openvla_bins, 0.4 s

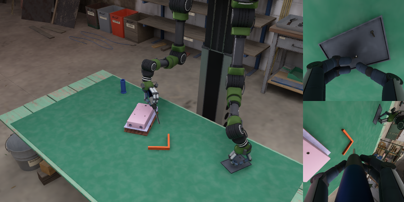R 7 10 1837, 29 92 -25, 60 -38 -70, 26, tips 0 -21 144, 12 22 146, -12 21 146. L 488 357 1651, -9 86 50, 100 8 4, 9, tips 0 14 129, 12 -13 131, -12 -12 131. Base. Camera 1231, -1 -84 -55

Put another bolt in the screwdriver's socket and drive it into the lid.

128 128 128 128 128 128 23 128 128 128 128 128 128 128 128 128 128 136 134 128 133 134 18 128 128 128 128 128 128 128 128 128 128 128 128
